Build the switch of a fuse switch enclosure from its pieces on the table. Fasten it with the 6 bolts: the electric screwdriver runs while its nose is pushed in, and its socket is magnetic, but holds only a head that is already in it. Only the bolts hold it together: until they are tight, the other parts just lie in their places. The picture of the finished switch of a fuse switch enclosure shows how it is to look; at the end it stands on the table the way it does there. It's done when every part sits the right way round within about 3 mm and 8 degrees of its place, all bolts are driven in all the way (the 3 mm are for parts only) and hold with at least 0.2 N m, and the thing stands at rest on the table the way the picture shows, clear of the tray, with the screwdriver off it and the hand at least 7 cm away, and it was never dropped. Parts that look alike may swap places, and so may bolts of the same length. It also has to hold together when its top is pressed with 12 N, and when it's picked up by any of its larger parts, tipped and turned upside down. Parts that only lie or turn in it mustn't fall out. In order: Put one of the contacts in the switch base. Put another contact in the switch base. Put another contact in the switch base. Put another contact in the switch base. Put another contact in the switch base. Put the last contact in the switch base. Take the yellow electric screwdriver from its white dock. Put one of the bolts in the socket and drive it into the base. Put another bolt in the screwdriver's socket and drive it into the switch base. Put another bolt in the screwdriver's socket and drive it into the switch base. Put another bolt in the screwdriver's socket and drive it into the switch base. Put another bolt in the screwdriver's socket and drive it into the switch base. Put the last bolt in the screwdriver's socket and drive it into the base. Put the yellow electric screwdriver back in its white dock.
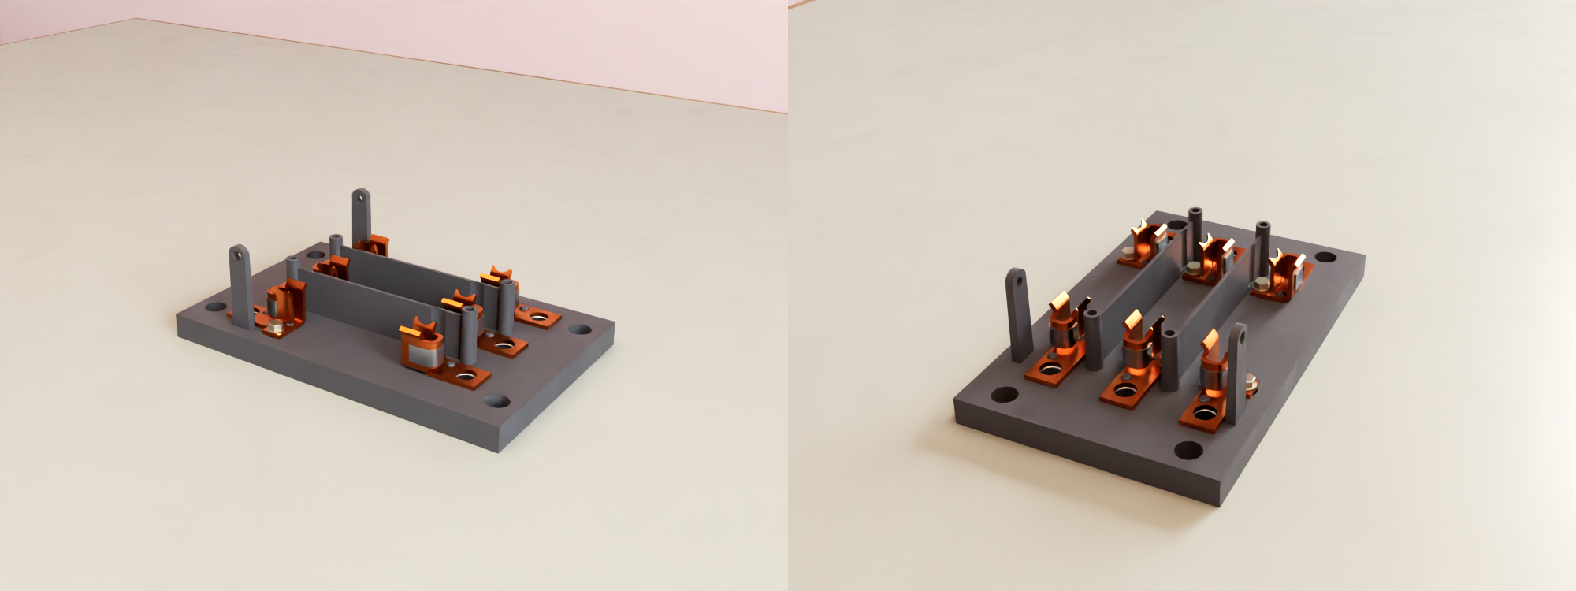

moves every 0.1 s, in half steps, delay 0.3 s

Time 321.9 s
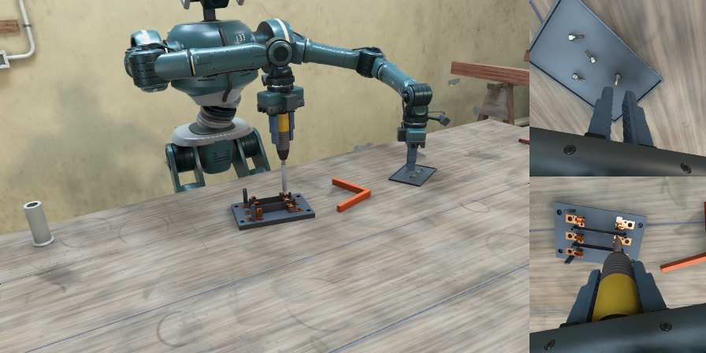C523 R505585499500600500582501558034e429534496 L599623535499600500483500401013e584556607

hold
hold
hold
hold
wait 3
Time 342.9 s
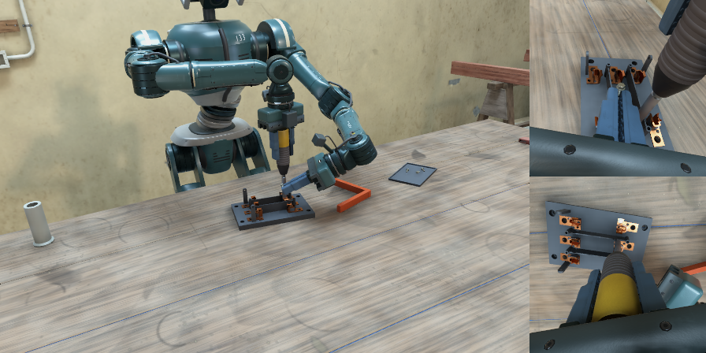C523 R505595499500600499582501558034e429539495 L503615490411546503503499600003e547579562

hold
L500500500
hold
hold
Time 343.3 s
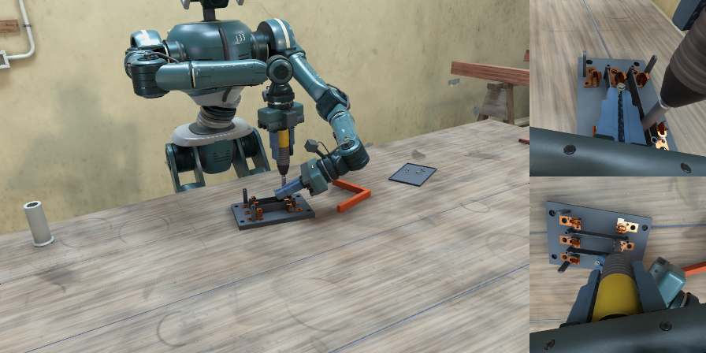C523 R505595499500600499582501558034e429539495 L499617490411546503503499600003e545580562

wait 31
L501504498
L500512496
L499520493
L498520495
R500508500 L499514497
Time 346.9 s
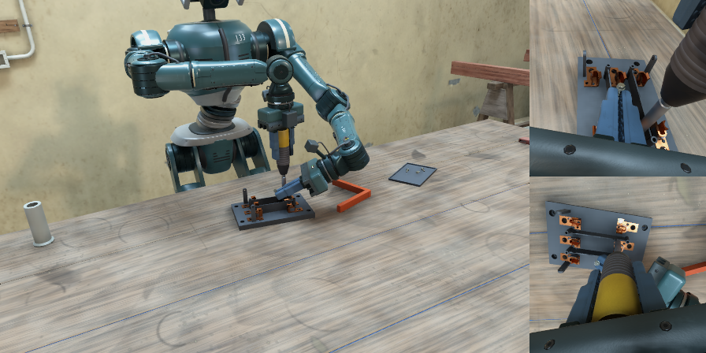C523 R505595499500600499582501558034e429539495 L500618490411546503503499600003e545580562

R497502501 L500510500500500500500
R498494499
R498488499
R498480499
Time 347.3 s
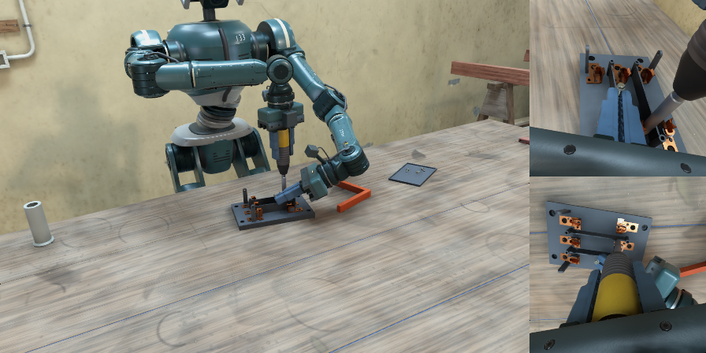C523 R505594499500600499582501558034e429539495 L499620489411545503503499600003e543580561

R497460501
R497446501 L500506500
R502432501 L503490499
R509424500 L512474500
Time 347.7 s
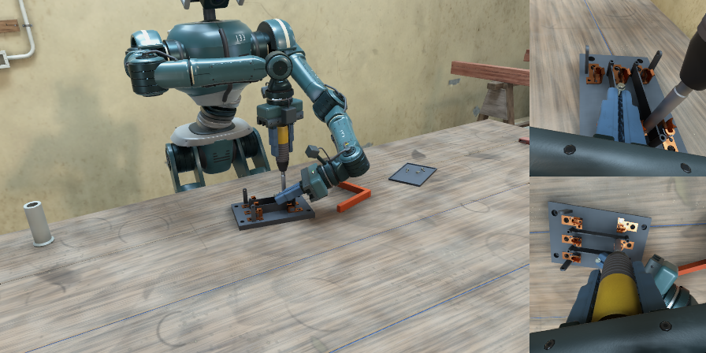C523 R504591499500600499582501558034e428538495 L499620489411545504504499600003e543580560

R525428512 L537462500
R543442526 L561466507499496502500
R556466536 L562482524499482506500
R559484542 L551494540497470510500
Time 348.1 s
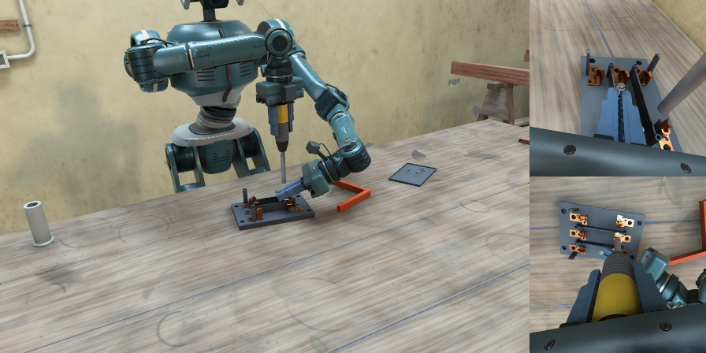C523 R505577499500600500582500558034e429532496 L501617489411546503503499600003e544579561

R563492547 L545502555495460513500
R567492547500500500500 L545506567495452518500
R558500540 L548508573493450521500
R535516524 L550504570493452521500
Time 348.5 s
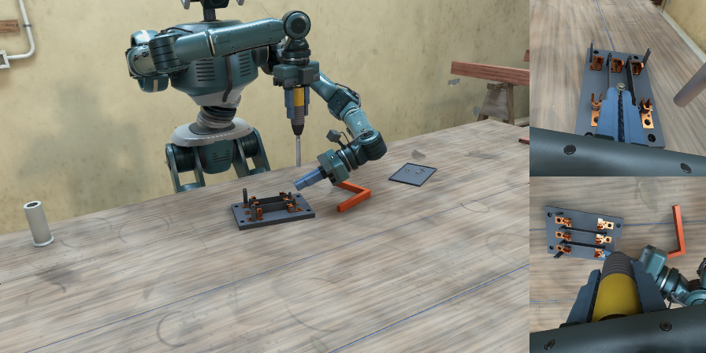C523 R517571507499600500582501558034e440527501 L513613495410542488487501599003e556582573

R512520507 L542502556494458519500
L529502542496470516500
R498502499 L517502528497482510500
hold
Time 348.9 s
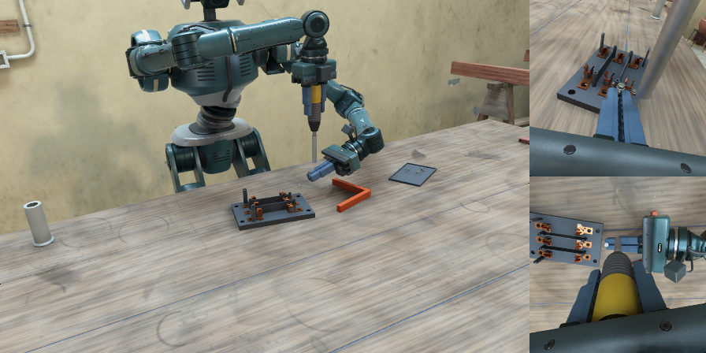C523 R527572514499600500582501558034e452527509 L524615511416528454453501588003e566590606

hold
hold
hold
hold
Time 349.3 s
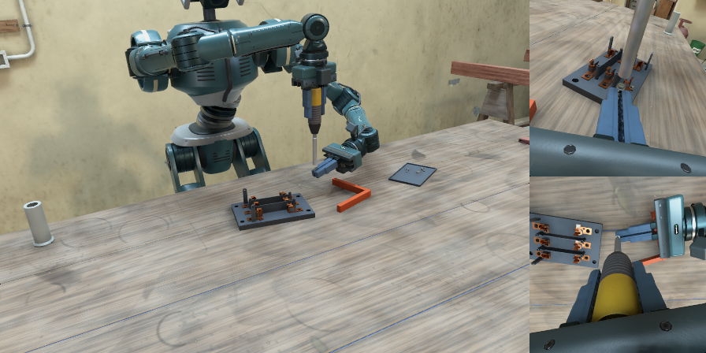C523 R527573514499600500582501558034e452528509 L527615515420522444443500582003e566591619

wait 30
R500504500
R500510500
hold
hold
R500498500
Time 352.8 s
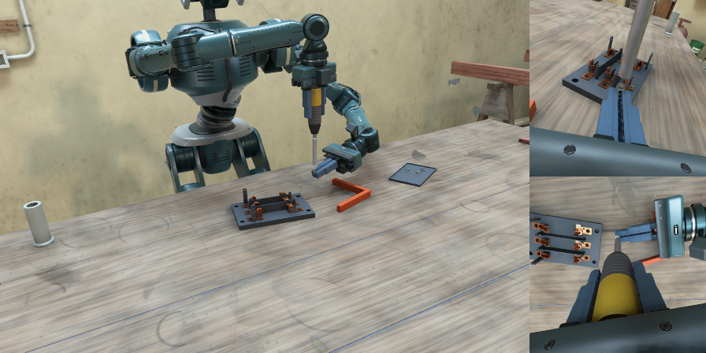C523 R527574514499600500582501558034e452529509 L526615515420522445443499582003e566592619

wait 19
R498504499
R498508499
R498510499
R500510500
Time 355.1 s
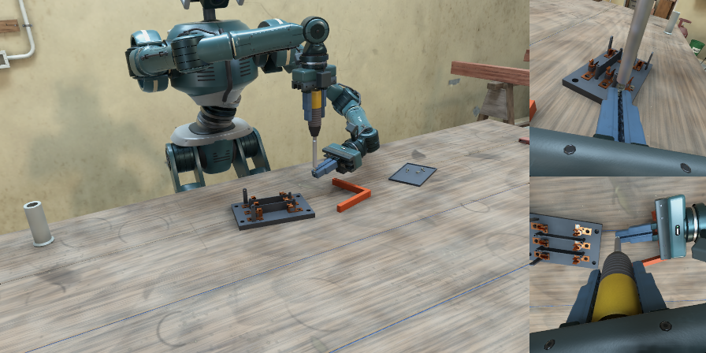C523 R527575514499600500582501558034e452529509 L526615515420522445443499582003e566592619

R500512500
R500514500
hold
hold
